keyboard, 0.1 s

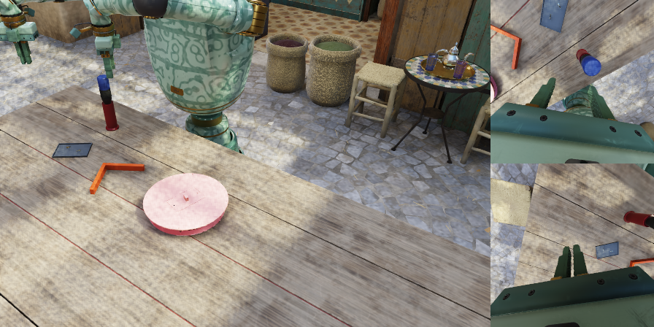R -725 585 1357, 0 100 -1, 100 0 4, 7. L -434 597 1313, -1 100 0, -16 0 99, 62. Base. Camera 836, 1 60 80, 100 -1 0

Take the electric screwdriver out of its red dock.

R> z2 B 0 -12 0.0
